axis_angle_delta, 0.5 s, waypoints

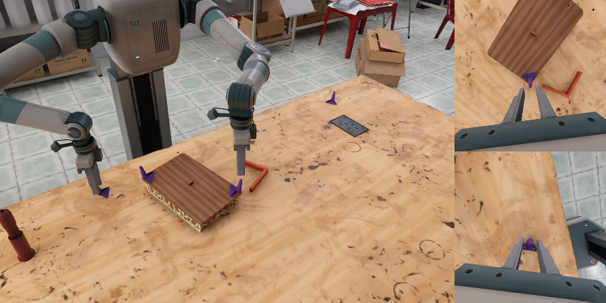R 423 -392 796, -1 0 -100, -90 44 1, 34. L 744 0 927, 0 1 -100, -84 54 0, 30. Base. Camera 1458 -525 1684, -66 44 -62, 55 83 0

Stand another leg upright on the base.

right position: 0.0 0.0 0.0; rotation: 0.19 -0.84 -0.51 0.1; gripper: 0.0
left position: 0.0 0.0 0.0; rotation: -0.07 -0.99 0.14 0.1
base: 0.0 0.0 0.0
